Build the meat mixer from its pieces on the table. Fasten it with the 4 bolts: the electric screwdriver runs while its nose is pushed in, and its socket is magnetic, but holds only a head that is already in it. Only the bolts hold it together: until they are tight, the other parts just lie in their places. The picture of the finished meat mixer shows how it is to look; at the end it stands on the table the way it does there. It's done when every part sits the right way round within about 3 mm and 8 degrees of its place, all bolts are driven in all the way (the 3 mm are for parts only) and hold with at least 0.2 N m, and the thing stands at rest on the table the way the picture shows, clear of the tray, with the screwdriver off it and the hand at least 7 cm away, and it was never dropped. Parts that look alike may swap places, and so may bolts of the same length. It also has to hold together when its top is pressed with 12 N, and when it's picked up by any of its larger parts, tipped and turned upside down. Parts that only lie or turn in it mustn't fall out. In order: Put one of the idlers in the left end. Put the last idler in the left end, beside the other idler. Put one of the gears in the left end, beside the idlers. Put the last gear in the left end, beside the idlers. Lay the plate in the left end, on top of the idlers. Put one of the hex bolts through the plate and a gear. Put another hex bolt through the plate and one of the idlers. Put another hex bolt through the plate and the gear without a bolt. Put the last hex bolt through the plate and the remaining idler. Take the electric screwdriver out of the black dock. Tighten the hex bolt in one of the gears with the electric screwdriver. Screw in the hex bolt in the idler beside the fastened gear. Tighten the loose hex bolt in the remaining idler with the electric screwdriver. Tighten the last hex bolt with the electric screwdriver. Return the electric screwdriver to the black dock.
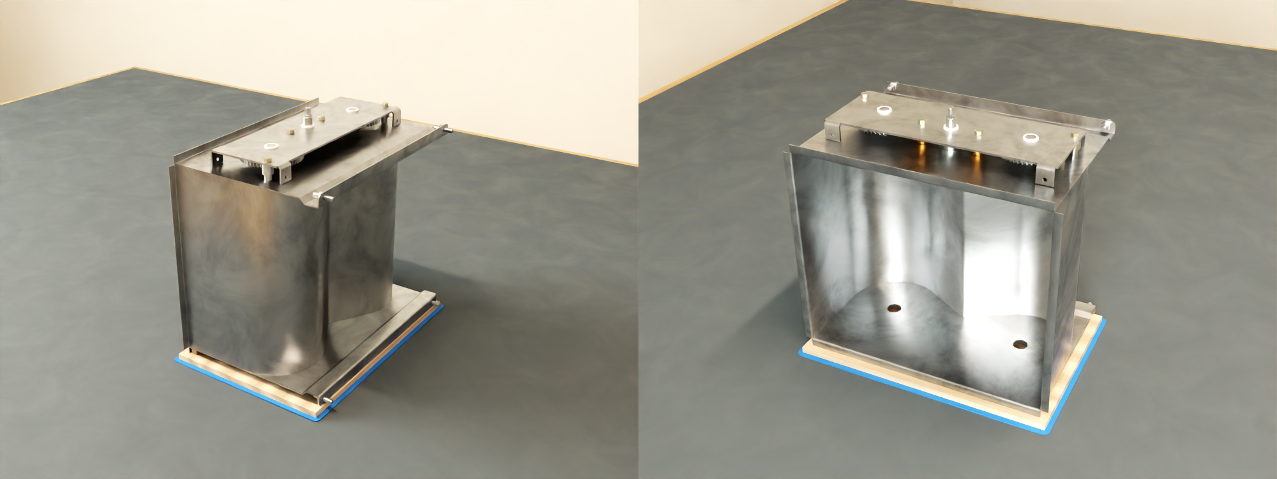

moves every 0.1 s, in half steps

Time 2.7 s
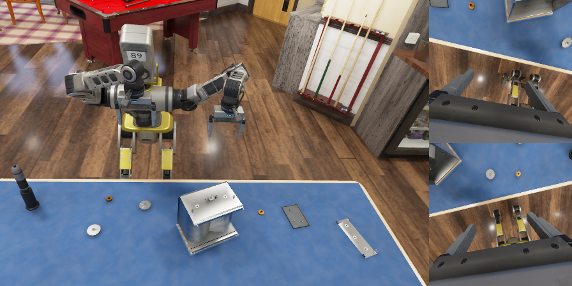C539 R441674474500600500400500490110e381652498 L526686485500600500400500490110e539650553

hold
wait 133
R500496500 L500496500
R500484500e500484500 L500484500e500484500
R500470500e498468499 L500470500e500468500
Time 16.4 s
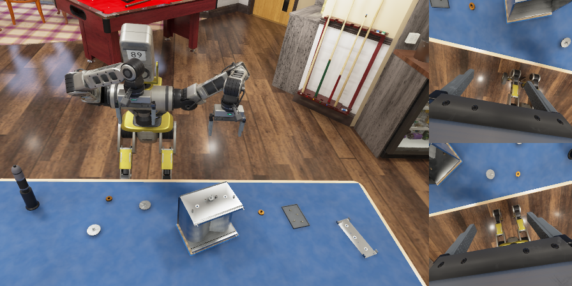C539 R441671474500600500400500490110e382651498 L526684485500600500400500490110e539649553

R500458500e498456499 L500458500e502456501
R500450500e498448499 L500450500e502448501
R500442500e498440499 L500442500e500440500
R500434500e499432497 L500434500e503432499
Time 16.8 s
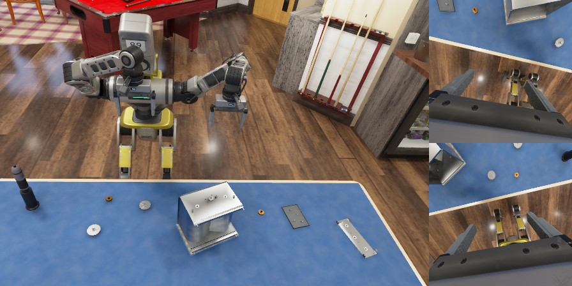C539 R441660474501600500400501490110e382640499 L526673485500600500400500490110e538639553

R500430500e497428494 L500432500e507426499
R502432501e493424487 L500432500e511424501
R503436499e489424483 L500436500e516422500
R501442498e486426479 L500444500e521426500
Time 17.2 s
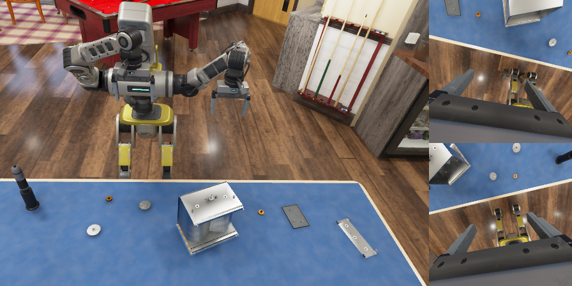C539 R441646474502600500400502490110e383628502 L526658485500600500400500490110e536626553

R501452498e485434473 L500454500e525432500
R503464499e484444471 L501464498e525442500
R503476499e486458472 L501478498e525454500
Re486474476 Le522472501
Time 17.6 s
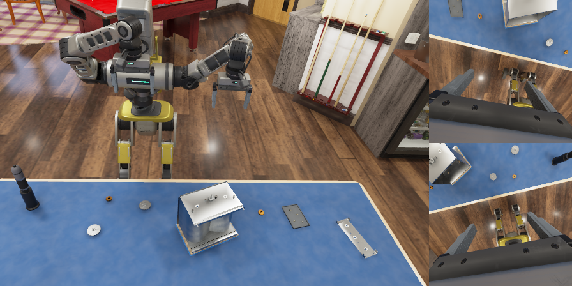C539 R441639474501600500400501490110e383619500 L526652485500600500400500490110e537617553

hold
L500500500
hold
hold
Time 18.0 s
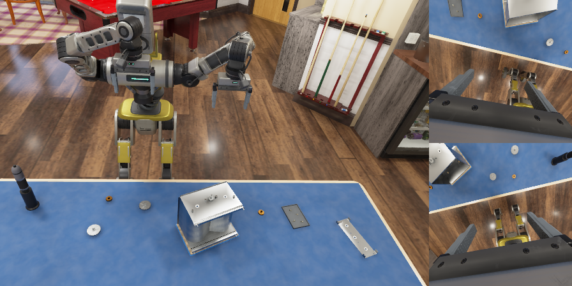C539 R441639474500600500400500490110e382617499 L526652485500600500400500490110e538616553

hold
hold
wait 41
R502500501 L502500501 B499500504
R506500501500498500500 L505500507500498500500 B497500512
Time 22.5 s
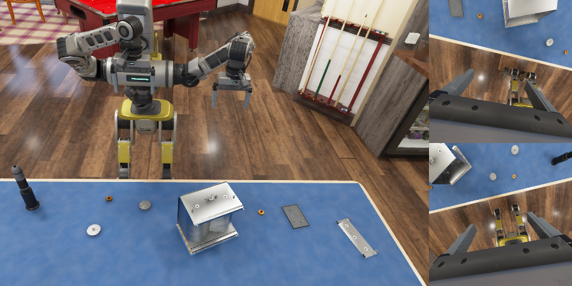C539 R441639474500600500401500490110e382617499 L527652485500600500401500490110e538616554

R519500503500494500500 L515500518500494500500 B495500522
R527500505500492500500 L523500529500492500500 B493500532
R530500507500492500500 L526500532500492500500 B491500540
R529500509500492500500 L524500531500492500500 B489499548
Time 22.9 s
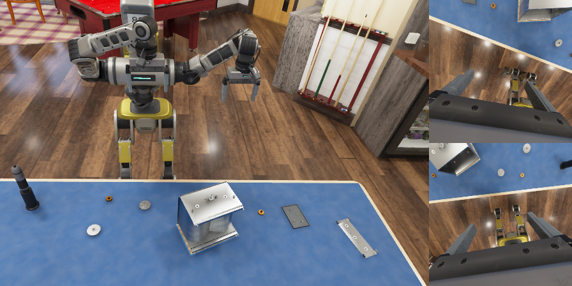C539 R454639480500600501403500476110e393618499 L537652502500600500403500476110e542618571

R526498510500492500500 L519500531500492500500 B488499556
R525500509498492499500 L517498532500492500500 B486499563
R524500511498494499500 L516500529500494500500 B485499569
R521500512500494500500 L512500527500494500500 B484499574
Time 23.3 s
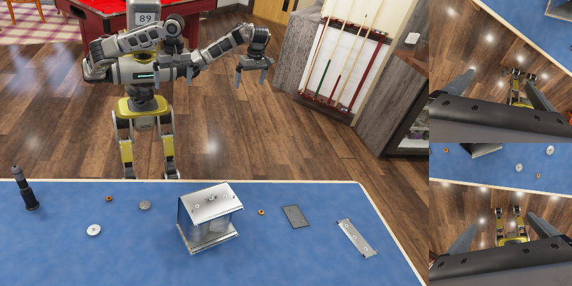C539 R475639495500600500411501454110e411618503 L550652536500600500411500454110e541621603

R517498511500494500500e514494512 L509498525500494500500 B483499578
R513500509 L506500522 B482499581
R509500509500498500500 L503500515500498500500 B482499582
R504502505500498500500 L500500509 B482498583
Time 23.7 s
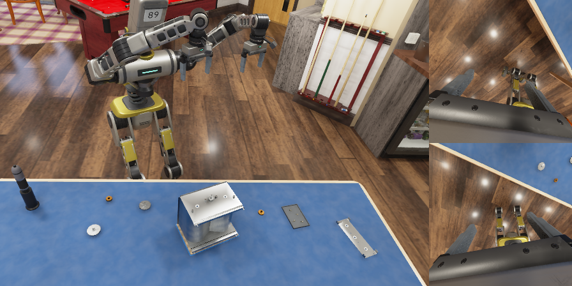C539 R493639519500600500426500432110e429617511 L555652578500600499426499432110e529623641

R502500501 L500498504503498499500 B482498582
B482499580
R498498499 L499500497500500500500 B483499577
R498500495 L502502492500502500500 B484499574
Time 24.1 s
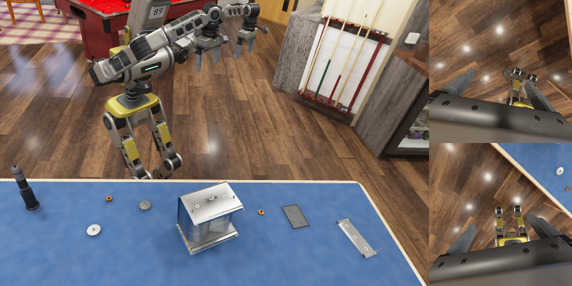C539 R503639544500600500445500416110e443617522 L548652616500600500445500416110e509623670

R495500488500502500500 L501500485 B485499569
R493500484500504500500 L503498479500504500500 B486499563
R492500482500506500500 L505498475500506500500 B488499556
R491502479500506500500 L508500473500506500500 B489500548
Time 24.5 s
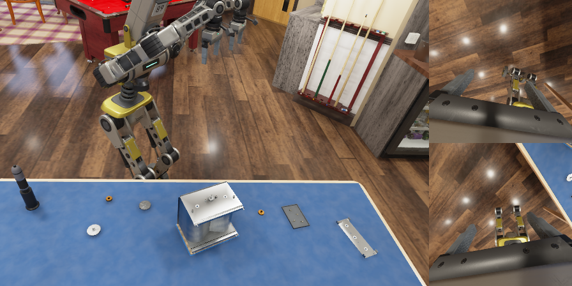C539 R505639562500600500460500408110e450617528 L538652641500600500459500409110e489621687

R490502476500506500500 L510500469500506500500 B491500539
R490500476500508500500 L511500467500508500500 B493500531
R490498472500508500500 L511500463500508500500 B496500522
R491500470502508501500 L514500462500508500500 B498500512
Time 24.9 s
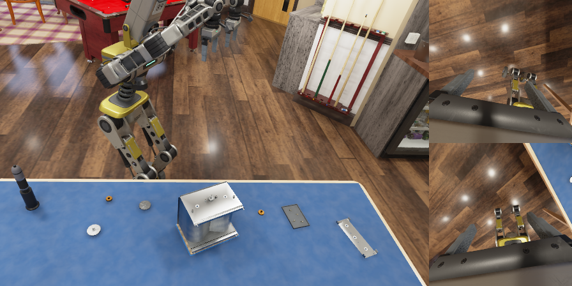C539 R504639567500600500464500407110e453617528 L533652648500600500464500407110e480618691

R491502470502508501500 L514500462500508500500 B501500504
R492500473500508500500 L512500466500508500500 B507500500
R493500480500506500500 L510500474500506500500 B515500499
R499502490 L509502484 B525500500
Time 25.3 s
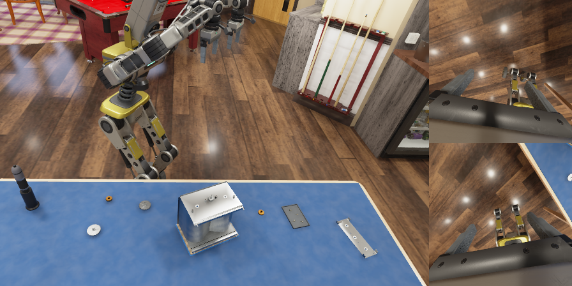C539 R505639561500600500459500409110e454617522 L538651640500600500459500409110e485615685

R501502494500502500500 B534500500
R503500499 B542500500
B548500500
B554500500
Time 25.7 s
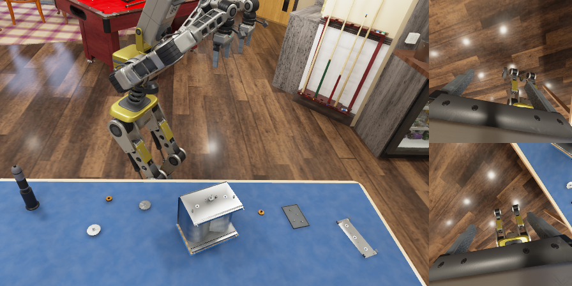C539 R520639554500600500458500409110e469617514 L553652633500600500459500409110e500615678

B560500500
B565500500
B568500500
B570500500
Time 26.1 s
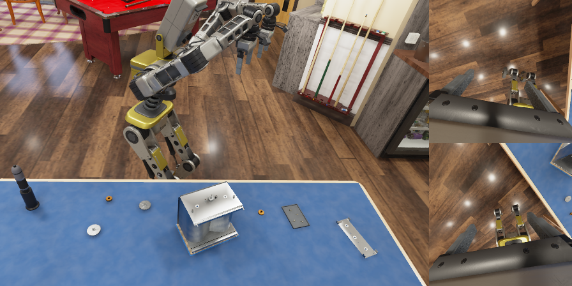C539 R545639542500600500458500409110e494617503 L578652621500600500459500409110e525615666

B571500500
B571500500
B570500500
B568500500
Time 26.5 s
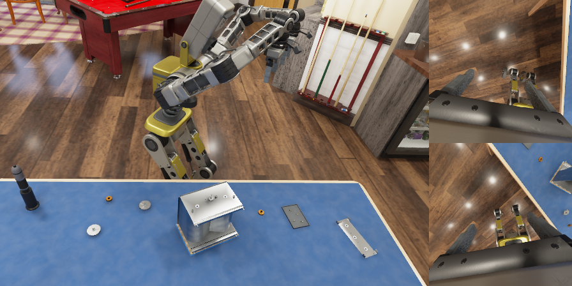C539 R573639530500600500458500409110e521617490 L606652609500600500459500409110e553615654

B565500499
B560500499
B555500500
R497500501 B549500500
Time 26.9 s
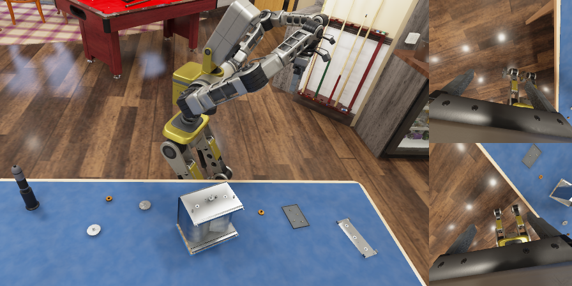C539 R597639519500600500458500409110e545617480 L630652598500600500459500409110e577615643

B541500500
B533500500
L497498501 B525500500
B517500500
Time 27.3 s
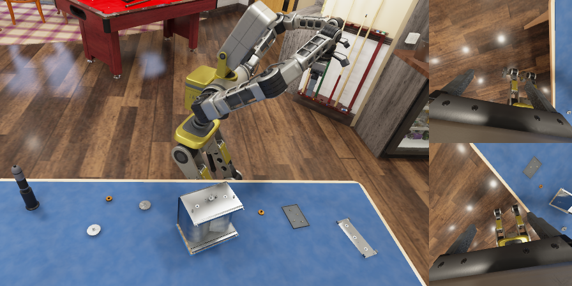C539 R610639513500600500458500409110e559617473 L644652592500600500459500409110e590615637

hold
R498498499 L498498499 B502500497
R494498494 L498498495500502500500 B500500491
R493500487500504500500 L505500482500504500500 B502500482
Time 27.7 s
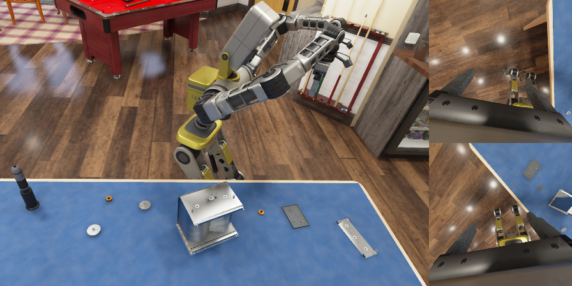C539 R611639511500600500457500410110e560617471 L646652589500600500457500410110e593615634

R494502478500506500500 L509502471500506500500 B503500474
R490500476500508500500 L509500466500508500500 B504500466
R487500477500508500500 L507500467500508500500 B505500459
R487500477500506500500 L507500467500506500500 B506499452
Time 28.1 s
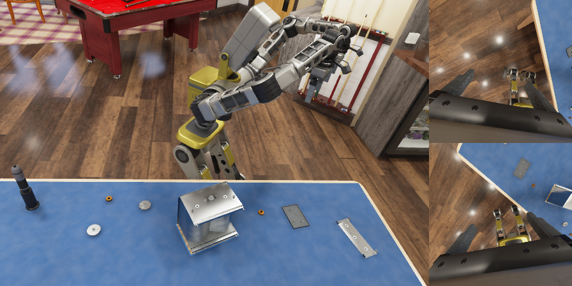C539 R606639497500600500444500417110e551617463 L651652570499600500444500417110e604613621

R489500478502506501500 L506500469501506498500 B506499445
R488500480502506501500 L503500470501506498500 B507500439
R485500485500506500500 L499500472500506500500 B507500433
R488500489500506500500 L500500475500506500500 B508500429
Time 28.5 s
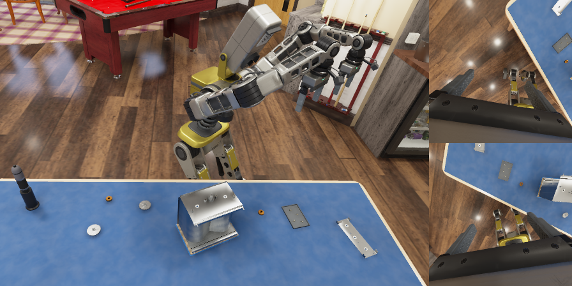C539 R594639477500600501427501431110e534617454 L655652538500600500427500431110e619612598

R488500489500506500500 L497500476500506500500 B508499425
R488500489 L495500479 B508499421
R489500492499504502500 L495500484498504499500 B508499418
R489498494 L496498486 B509500417
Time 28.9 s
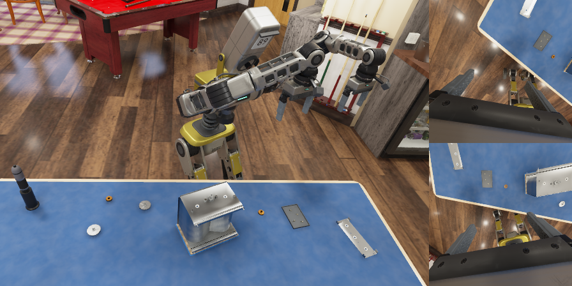C539 R576639458500600500412500453110e512618449 L650652500500600500412500453110e630611568

R493498496500502500500 L499500490500502500500 B509500416
R496500498 L499502493 B509499415
R496500498 L497500496 B509499415
R497500501 B509499417
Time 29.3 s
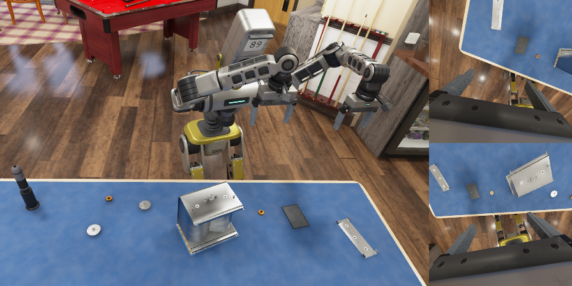C539 R553639444500600500403500477110e489618452 L636652465500600501403500477110e633611536

R502500501 L501500503 B509499419
R508500502 L505500507 B508499422
R508500502500498500500 L507500508500498500500 B508500426
R510500503 L510500510 B508500430
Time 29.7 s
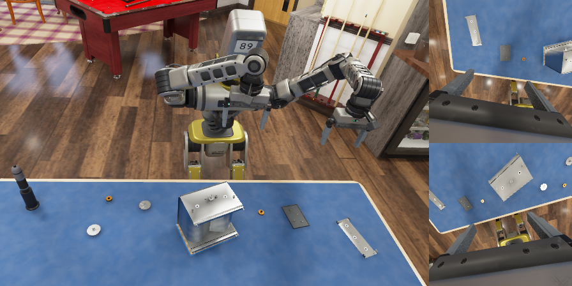C539 R532639437500600500400500500110e471618459 L617652439500600501400500500110e631611509

R513500501500496500500 L514500512500496500500 B507500435
R514500499500496500500 L516500513500496500500 B506499441
R516500500500496500500 L516500516499494502500 B505500447
R518500501500494500500 L519500515499494502500 B505500453
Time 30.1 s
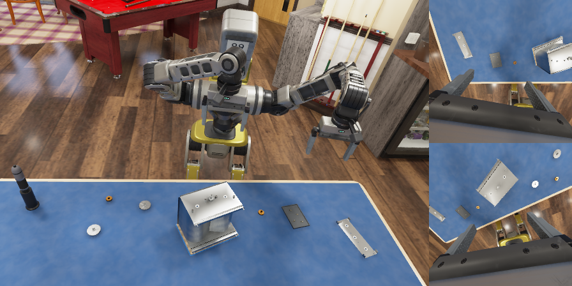C539 R516639435501600500401501515110e461618467 L602652424500600500401500515110e627612490

R522500498500494500500 L524500515500494500500 B504500460
R523500496500494500500 L525500516500494500500 B504500468
R523500496500494500500 L526500519500494500500 B503500476
R526500498499492502500 L529500518500494500500 B502500484
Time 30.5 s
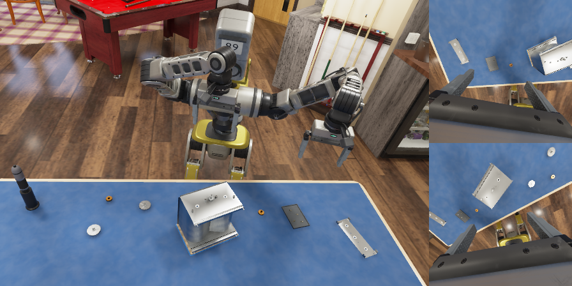C539 R511639434501600500402501520110e459618472 L595652419500600500402500520110e626613482

R527500497499492502500 L529500518500492500500 B501500493
R526498498500492500500 L529500518500492500500
R522500498500494500500 L525500516500494500500
R514500499500496500500 L516500509500496500500
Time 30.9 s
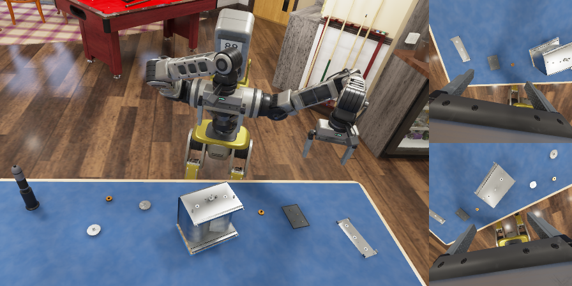C539 R515639433500600500401500516110e463617471 L600652421500600500401500516110e629615485

R505500498 L506500506
hold
hold
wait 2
R501500498 L503500499
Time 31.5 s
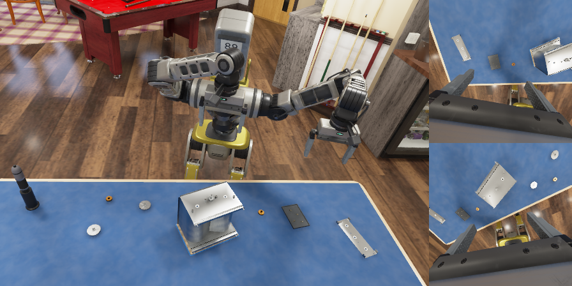C539 R516639433500600500401500516110e464618471 L601652422500600500401500516110e630615485

hold
R500500500 L500500500
R499500502 L497500501
hold
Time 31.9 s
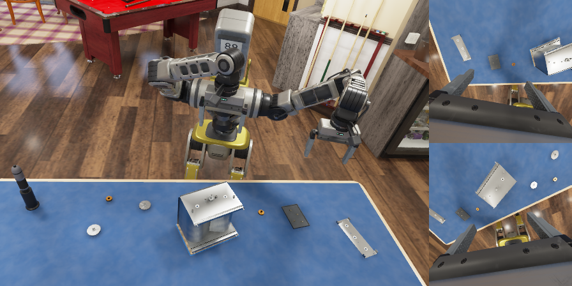C539 R516639433500600500401500516110e464618471 L601652422500600500401500516110e630615485

hold
hold
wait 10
L501502498500496500500
L500506496498492499500
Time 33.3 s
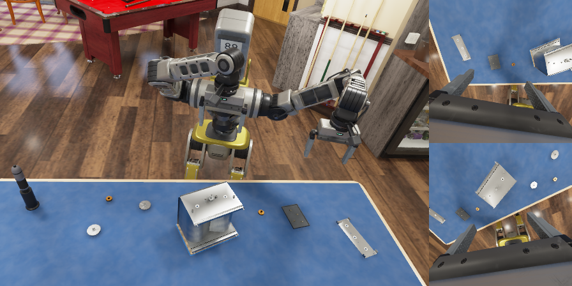C539 R516639433500600500401500516110e464617471 L601652422500600500401500514110e630615485

L500510496497490501500
L501512494496486500500
L502514492496482500500
L502518492495480502500
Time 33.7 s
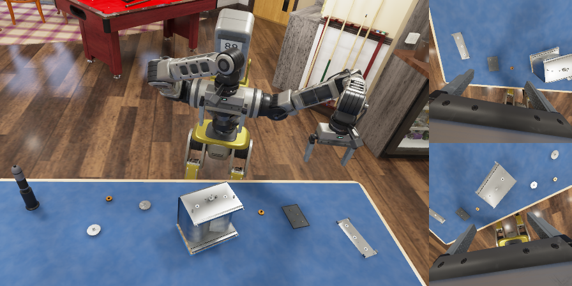C539 R516639433500600500401500516110e464617471 L601655420500600497400500503110e630615486

L503520490495476502500
L504522489493472501500
L502526488492470502500
L503530486491466504500e506500510
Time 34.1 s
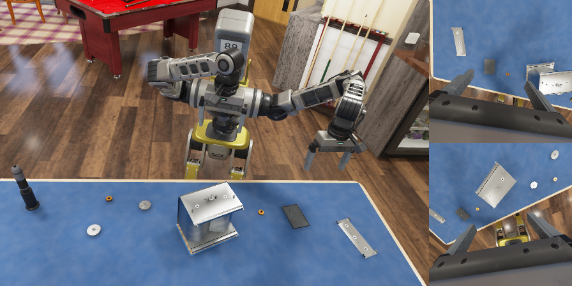C539 R516639433500600500401500516110e464617471 L602660418499600492402498482110e632617487

L505532487491464504500
L502532488490462506500
L502536488491458509500
L502538488490456510500
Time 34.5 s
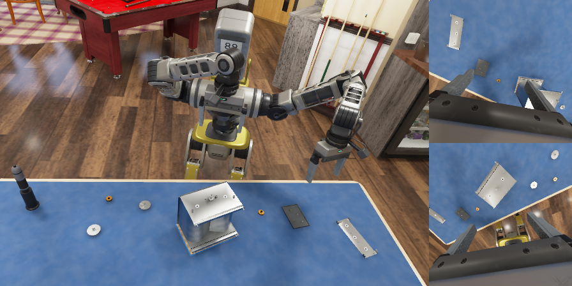C539 R516639433500600500401500516110e464617471 L602668415498599485412491454110e634617489

L500542488490456510500e508504511
L497542489491454513500
L496544491490450515500
L494544490487450520500e512508516
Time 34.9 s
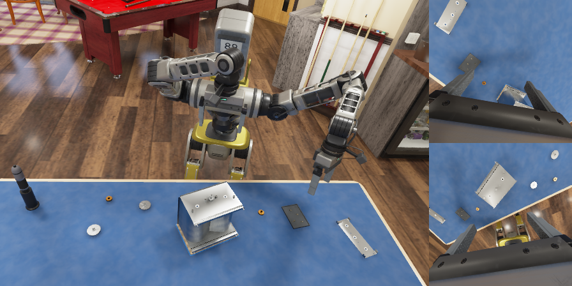C539 R516639433500600500401500516110e464617471 L602677413495597476435479427110e635619491

L487536477476466523500
L478506453455502516500
L463466434432540504500e535538524
L447428430416566491500
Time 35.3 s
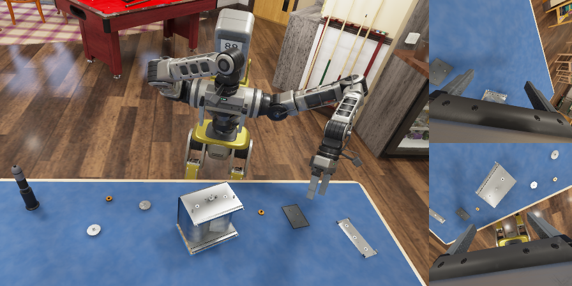C539 R516639433500600500401500516110e464617471 L596675402482581444432448448110e641624495

L434398441406574480500
L429380459399572472500e531554519
L441380474399562468500
L467402484410546464500e521546512
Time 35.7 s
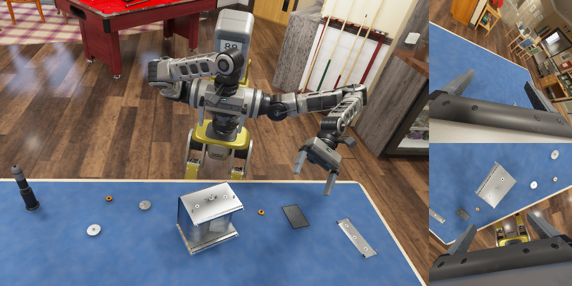C539 R516639433500600500401500516110e464618471 L583652394458534416414456525110e647635499

L490428490420534463500e518538510
L493446496426528460500e515536506
L487456507429526459500
L478468520430528457500
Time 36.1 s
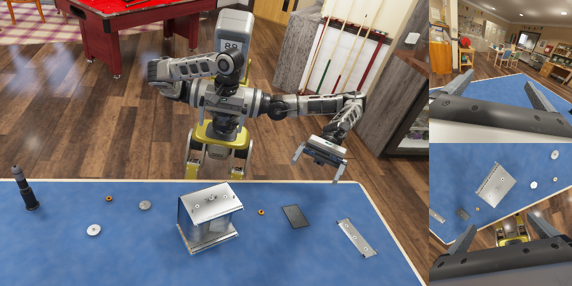C539 R516639433500600500401500516110e464617471 L580641394445502416417505555110e651643500

L469480531432530454500
L462494541435530453500e507536499
L455508548435532453500
L451526555437534452500
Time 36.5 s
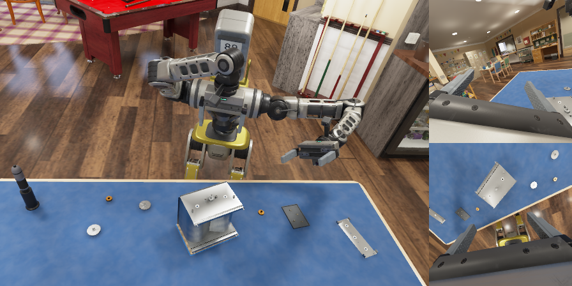C539 R516639433500600500401500516110e464618471 L572640404425488435442559556110e652651500

L450540562438536450500e504536493
L448554565441538449500
L453568565444538449500e502536488
L459580566444540449500
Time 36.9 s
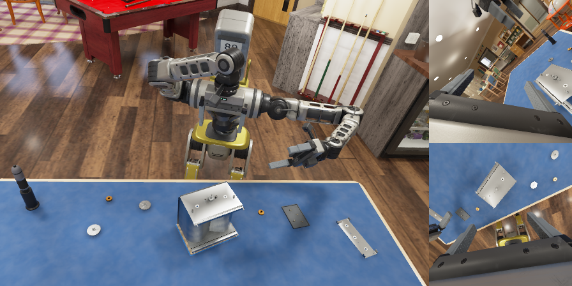C539 R516639433500600500401500516110e464618471 L561653417408497462484593532110e653659498

L466590566446542448500
L475600562451542448500e497532485
L484606558453542449500
L492608552456542451500e495526484
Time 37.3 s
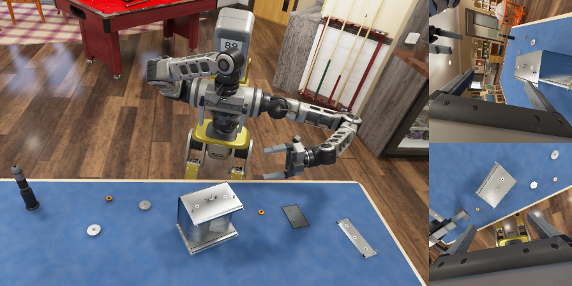C539 R516639433500600500401500516110e464617471 L556674430404524488525597494110e653666495

Re502504501 L502610547459542450500
L513606539461542451500e494522481
L521604532465542451500
L529596523467540452500
